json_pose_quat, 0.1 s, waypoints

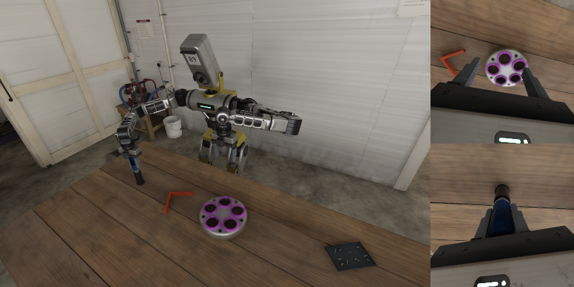R 486 -258 133, 1 0 -100, -25 97 -1, 33. L 330 247 262, 0 0 -100, 0 100 0, 82. Base. Camera 1023 673 854, -69 -48 -54, -53 85 -7
{"right": {"position": [0.486, -0.258, 0.133], "rotation": [0.004, -0.124, 0.992, -0.003], "gripper": 0.033}, "left": {"position": [0.330, 0.247, 0.262], "rotation": [0.002, 0.001, 1.000, 0.001], "gripper": 0.082}, "base": [0.000, 0.000, 0.000]}

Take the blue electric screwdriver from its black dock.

{"right": {"position": [0.486, -0.258, 0.143], "rotation": [0.000, -0.129, 0.992, -0.001], "gripper": 0.023}}
